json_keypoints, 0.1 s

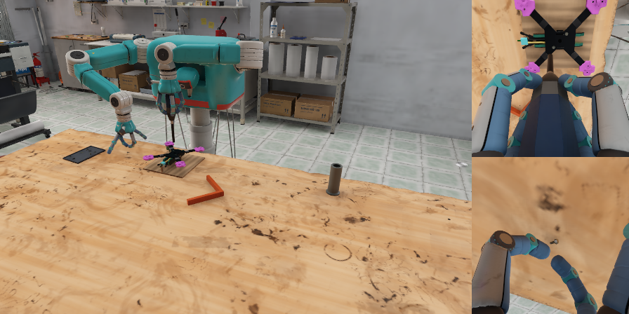R 390 -153 30, 0 0 -100, -23 -97 0, 7, tips 0 -10 111, 96 0 108, 0 11 111, -96 0 108. L 423 107 237, 0 -1 -100, -73 -68 0, 28, tips 0 20 122, 21 0 122, 0 -21 122, -20 0 122. Base. Camera 1450 790 635, -83 -34 -44, -38 93 0
{"right": {"points": [390.3, -152.5, 150.1, 393.5, -139.4, 30.1, 387.2, -165.9, 30.1], "thumb": [0.0, -10.1, 110.9], "index": [96.4, 0.0, 108.2], "middle": [0.0, 10.5, 111.5], "ring": [-96.1, 0.0, 108.2]}, "left": {"points": [422.7, 108.6, 357.1, 405.6, 91.3, 237.2, 440.5, 123.6, 237.0], "thumb": [0.0, 20.4, 121.8], "index": [20.7, 0.0, 121.8], "middle": [0.0, -20.5, 122.3], "ring": [-20.0, 0.0, 122.1]}, "base": [0.0, 0.0, 0.000]}

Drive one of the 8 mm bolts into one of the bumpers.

{"right": {"points": [387.8, -155.5, 134.3, 392.9, -142.9, 14.2, 382.5, -168.4, 14.3], "thumb": [0.0, -10.2, 110.9], "index": [96.5, 0.0, 108.1], "middle": [0.0, 10.2, 111.0], "ring": [-96.2, 0.0, 108.1]}, "left": {"points": [422.5, 108.5, 358.1, 410.8, 96.2, 238.2, 435.0, 118.6, 238.1], "thumb": [-1.0, -5.4, 104.9], "index": [-14.3, 2.0, 96.8], "middle": [-3.0, 15.4, 95.3], "ring": [16.0, 2.0, 95.1]}}
